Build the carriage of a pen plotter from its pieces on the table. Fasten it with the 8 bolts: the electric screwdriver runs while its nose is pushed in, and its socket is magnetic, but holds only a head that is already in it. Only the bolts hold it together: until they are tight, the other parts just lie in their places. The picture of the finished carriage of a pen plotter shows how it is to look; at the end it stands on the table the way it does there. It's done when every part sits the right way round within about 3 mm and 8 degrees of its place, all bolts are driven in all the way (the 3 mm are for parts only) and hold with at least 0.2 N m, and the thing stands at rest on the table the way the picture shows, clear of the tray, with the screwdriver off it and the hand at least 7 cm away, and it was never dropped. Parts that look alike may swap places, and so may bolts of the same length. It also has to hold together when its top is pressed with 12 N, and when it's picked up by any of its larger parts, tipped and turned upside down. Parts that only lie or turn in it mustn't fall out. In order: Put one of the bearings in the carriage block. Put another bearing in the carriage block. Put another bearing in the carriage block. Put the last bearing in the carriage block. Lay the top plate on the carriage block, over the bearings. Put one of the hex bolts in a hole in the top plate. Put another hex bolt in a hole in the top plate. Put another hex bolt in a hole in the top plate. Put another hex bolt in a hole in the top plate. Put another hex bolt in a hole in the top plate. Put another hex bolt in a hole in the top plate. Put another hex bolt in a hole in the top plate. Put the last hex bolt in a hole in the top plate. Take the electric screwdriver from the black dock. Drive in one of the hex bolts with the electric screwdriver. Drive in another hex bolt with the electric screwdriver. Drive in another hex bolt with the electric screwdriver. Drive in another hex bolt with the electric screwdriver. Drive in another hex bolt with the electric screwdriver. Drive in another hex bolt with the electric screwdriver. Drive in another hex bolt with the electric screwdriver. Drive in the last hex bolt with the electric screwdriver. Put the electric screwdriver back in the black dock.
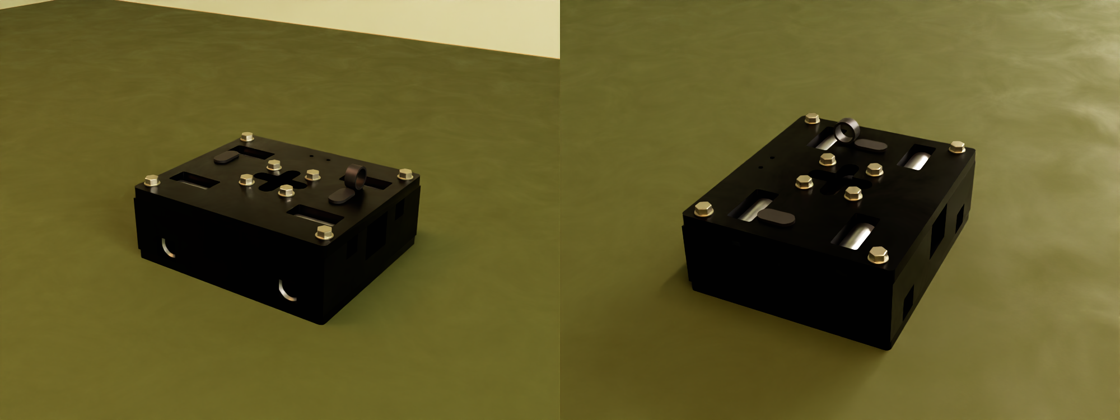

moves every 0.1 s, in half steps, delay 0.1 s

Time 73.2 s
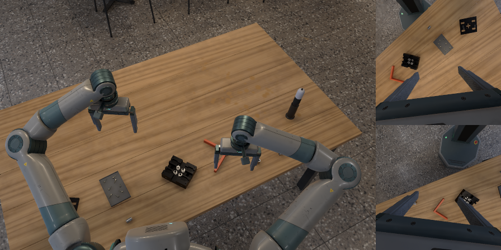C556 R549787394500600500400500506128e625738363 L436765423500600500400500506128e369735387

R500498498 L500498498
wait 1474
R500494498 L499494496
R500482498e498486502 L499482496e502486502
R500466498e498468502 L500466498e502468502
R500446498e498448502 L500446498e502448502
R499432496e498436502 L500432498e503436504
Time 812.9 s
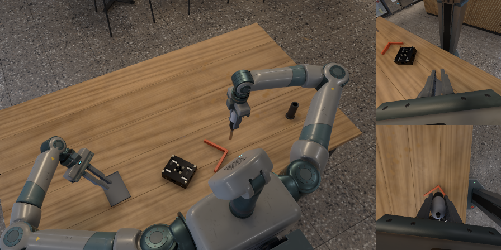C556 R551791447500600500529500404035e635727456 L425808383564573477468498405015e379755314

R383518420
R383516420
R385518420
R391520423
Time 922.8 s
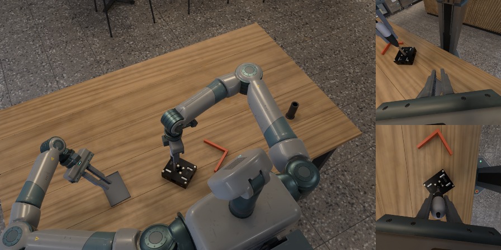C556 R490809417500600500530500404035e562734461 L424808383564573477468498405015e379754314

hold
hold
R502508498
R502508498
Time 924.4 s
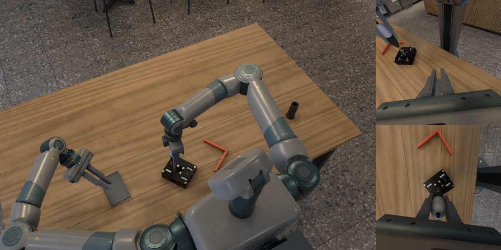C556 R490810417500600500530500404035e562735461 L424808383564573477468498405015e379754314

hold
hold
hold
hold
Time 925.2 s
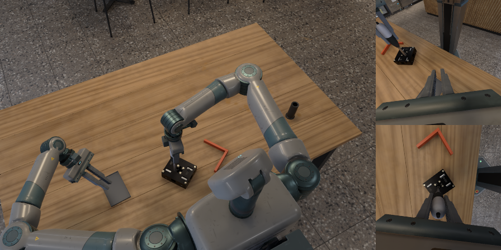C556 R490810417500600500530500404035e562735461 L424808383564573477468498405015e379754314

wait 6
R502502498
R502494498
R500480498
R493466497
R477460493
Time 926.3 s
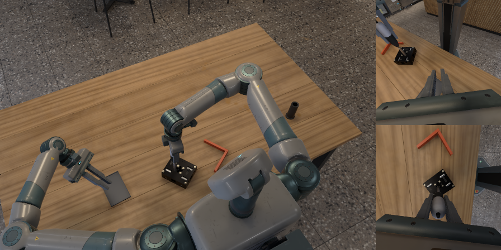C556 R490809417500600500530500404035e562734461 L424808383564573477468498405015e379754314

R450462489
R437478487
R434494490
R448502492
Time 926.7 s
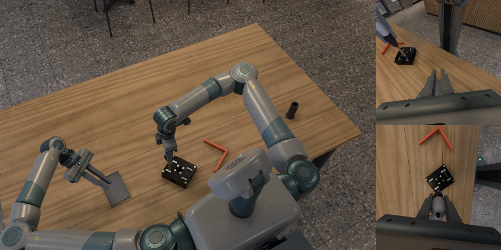C556 R482804415500600499530499404035e557731459 L424808383564573477468498405015e379754313

R469506495
R487506496
hold
hold
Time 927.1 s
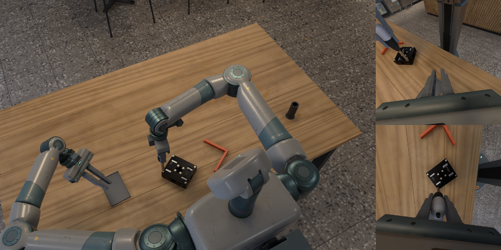C556 R476806415500600500530500404035e551732457 L424808383564573477468498405015e379754314

hold
R502496500
hold
hold
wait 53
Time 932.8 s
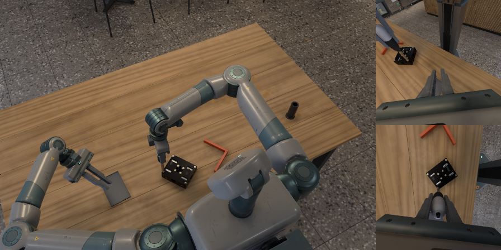C556 R476806415499600500530500404035e550733457 L424808383564573477468498405015e379754313

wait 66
R504498499
R504500499
R502502500
R502504500
R502506500
R502508500
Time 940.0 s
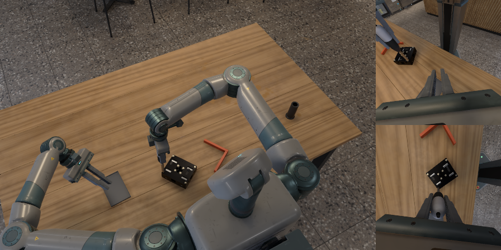C556 R476806415499600500530500404035e551733457 L424808383564573477468498405015e379754313

R502512500
R504516499
R504514501
R506514499
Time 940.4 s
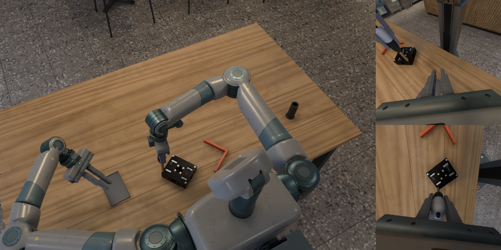C556 R476807415499600500530500404035e550734457 L424808383564573477468498405015e379754314

hold
hold
hold
hold
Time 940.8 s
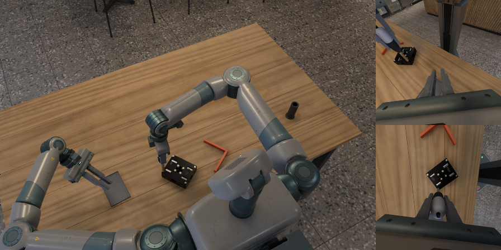C556 R476808415499600500530500404035e550734457 L424808383564573477468498405015e379754314

R503514495
hold
hold
R505514495
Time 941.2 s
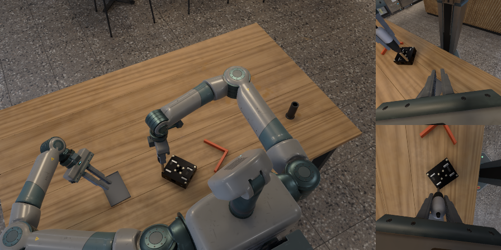C556 R476808415499600501529501404035e550734457 L424808383564573477468498405015e379754314

R503516493
hold
hold
R502510500
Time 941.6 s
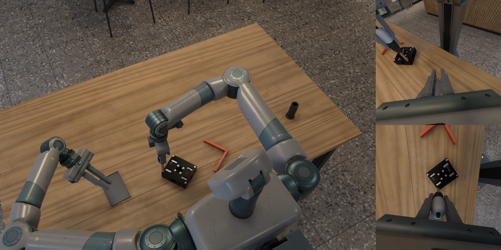C556 R476809415500600500530500404035e550735457 L424808383564573477468498405015e379754314

hold
R504512499
hold
R504512497
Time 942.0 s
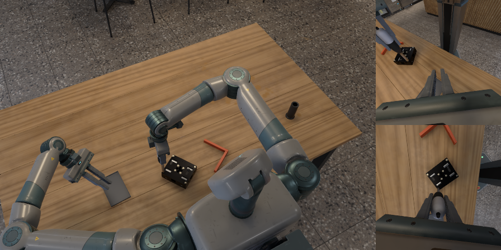C556 R476809415500600500530500404035e550735457 L424808383564573477468498405015e379754314

hold
R504512497
hold
R504512497
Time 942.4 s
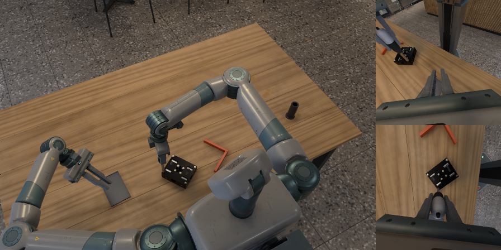C556 R476809415500600500530500404035e550735457 L424808383564573477468498405015e379754314

R504512499
hold
R502512500
hold
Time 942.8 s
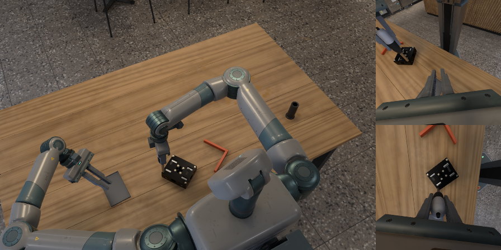C556 R476809415500600500530500404035e550735457 L424808383564573477468498405015e379754314

hold
hold
hold
hold
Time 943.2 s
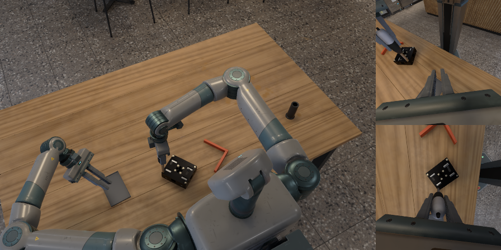C556 R476810415500600500530500404035e550735457 L424808383564573477468498405015e379754314

R504510497
hold
hold
hold
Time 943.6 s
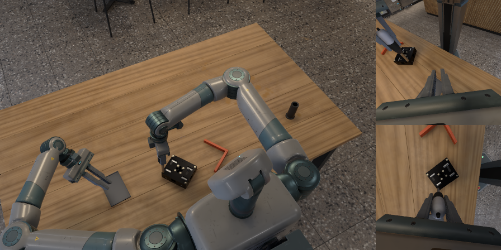C556 R476810415500600500530500404035e550736457 L424808383564573477468498405015e379754314

hold
hold
hold
hold
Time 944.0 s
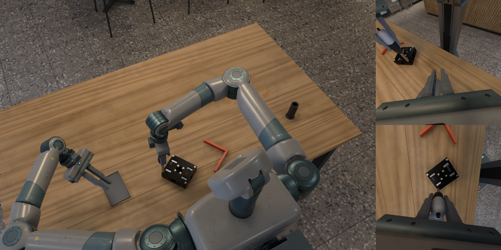C556 R476810415500600500530500404035e550736457 L424808383564573477468498405015e379754314

hold
hold
hold
hold
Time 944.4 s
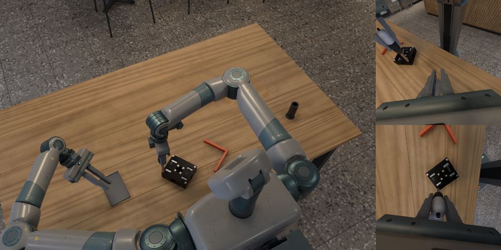C556 R476810415500600500530500405035e550736457 L424808383564573477468498405015e379754314

hold
hold
hold
hold
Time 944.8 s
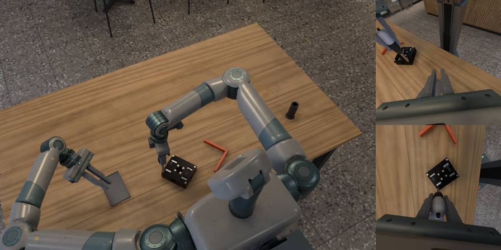C556 R476810415500600500530500404035e550736457 L424808383564573477468498405015e379754314

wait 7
R504504499
R504498499
R504488501
R507474507
R513462518
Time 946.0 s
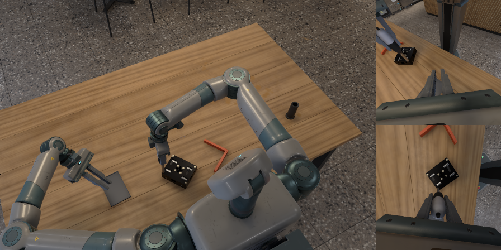C556 R476809415499600500530500404035e551735457 L424808383564573477468498405015e379754314

R524458539
R537466557
R546482576e566488520
R549492586 Le501504504
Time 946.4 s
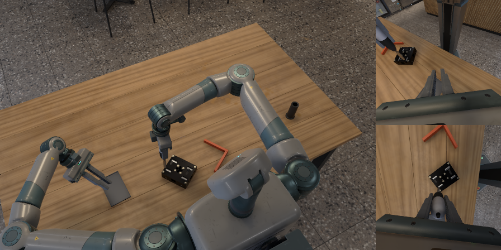C556 R479804420499600500530500404035e556732459 L424808383564573477468498405015e379754314

R546502578
R537504561
R526508537
R515508520
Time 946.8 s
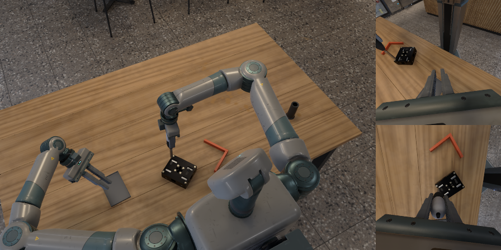C556 R486804433499600499530499404035e567732462 L424808383564573477468498405015e379754313

hold
hold
hold
hold
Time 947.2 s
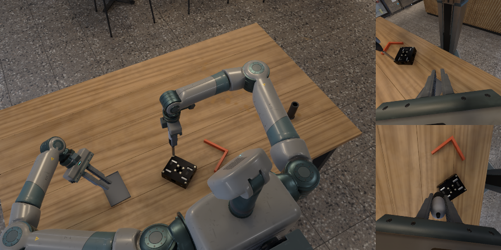C556 R488806436500600500530500404035e569732463 L424808383564573477468498405015e379755313

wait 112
R501498496
R499500494
R499502494
R499504496
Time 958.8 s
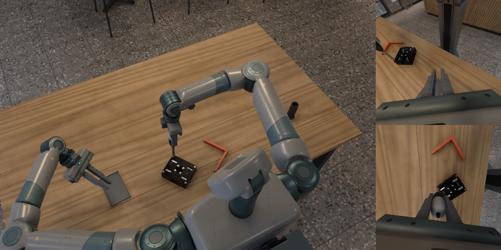C556 R488806435500600500530500404035e568733463 L424808383564573477468498405015e379755313

R502506498
R504508497
R504510497
R502514500
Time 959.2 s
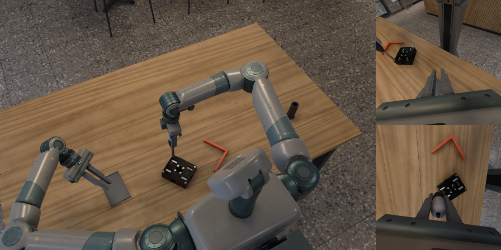C556 R487807435499600500530500404035e568733463 L424808383564573477468498405015e379754313

R502514500
R502514500
hold
hold
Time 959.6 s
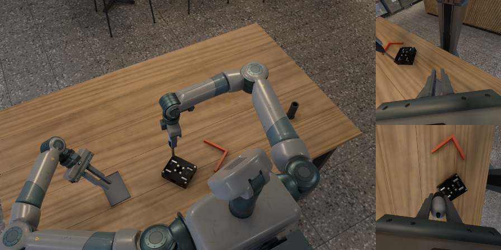C556 R487808435500600500530500404035e568734463 L424808383564573477468498405015e379755314

R502508498
hold
hold
R502508500
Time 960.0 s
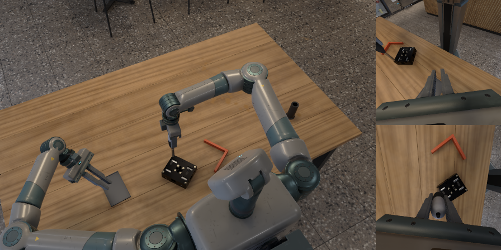C556 R487809435500600500530500404035e567734463 L424808383564573477468498405015e379755314

hold
R502508500
hold
R504508497
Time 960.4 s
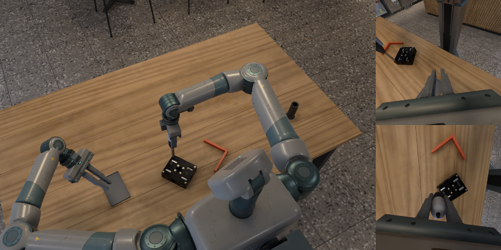C556 R487809435500600500530500404035e567735463 L424808383564573477468498405015e379755314

hold
R504508497
hold
R504508499
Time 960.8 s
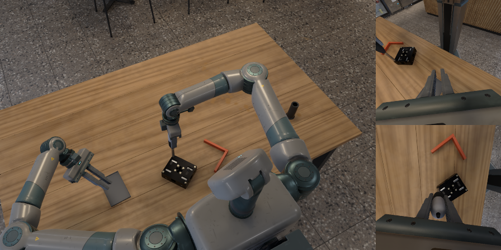C556 R487809435500600500530500404035e567735463 L424808383564573477468498405015e379755314

hold
hold
R502508498
hold
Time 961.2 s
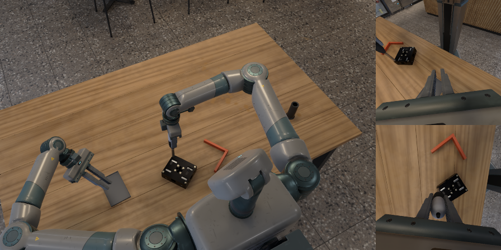C556 R487809435500600500530500404035e568735463 L424808383564573477468498405015e379755314

R504508497
R504510499
hold
hold
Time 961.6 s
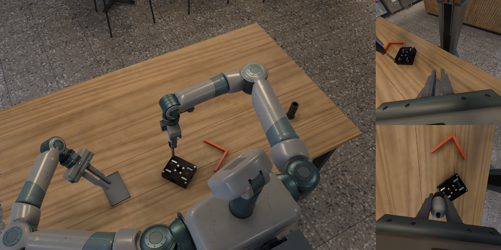C556 R487810435500600500530500404035e568735463 L424808383564573477468498405015e379755314

hold
hold
R502508498
hold
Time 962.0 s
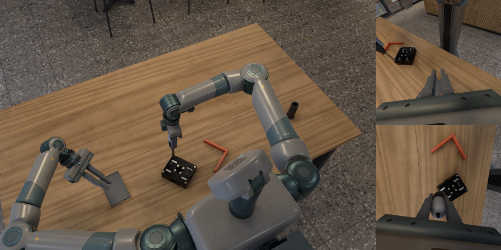C556 R487810435499600500530500404035e568735463 L424808383564573477468498405015e379755314

hold
hold
hold
hold
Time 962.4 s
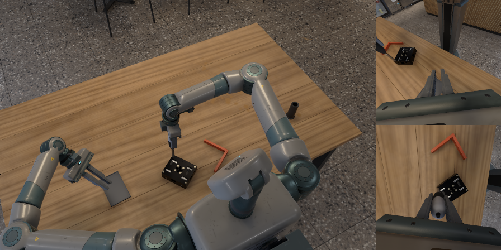C556 R487810435500600500530500405035e568735463 L424808383564573477468498405015e379755314

hold
hold
hold
hold
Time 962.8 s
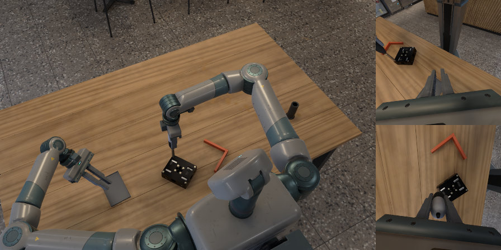C556 R487810435500600500530500404035e568735463 L424808383564573477468498405015e379755314

hold
hold
hold
hold
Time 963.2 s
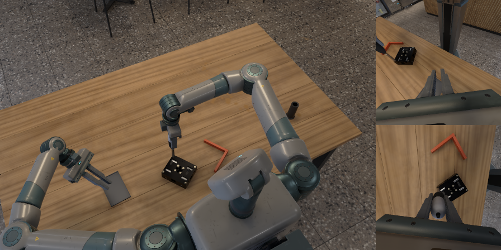C556 R487810435500600500530500404035e568735463 L424808383564573477468498405015e379755314

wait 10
R504496497
R504484497
R510466502
R522448509
R545434519
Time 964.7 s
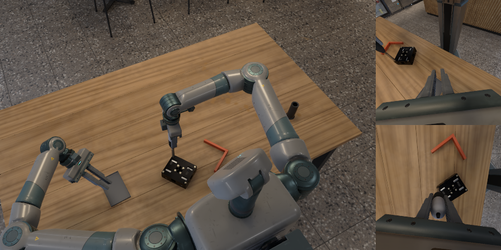C556 R488808435499600500530500405035e568735463 L424809383564573477468498405015e379755313

R571440530
R597454540
R617464549
R628472556e632488504
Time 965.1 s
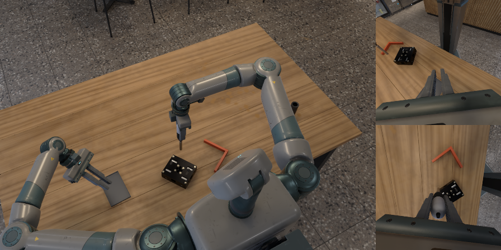C556 R499799440499600500530500404035e579730464 L424808383564573477468498405015e379754313

R632476555
R634478557
R634478557
R636476556e638496477
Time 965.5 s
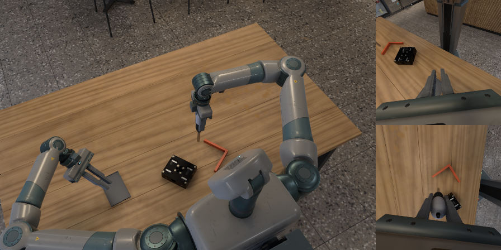C556 R519796450499600499530500404035e601728465 L424808383564573477468498405015e379755313

R636476556
R634476555
R634478555
R632478557
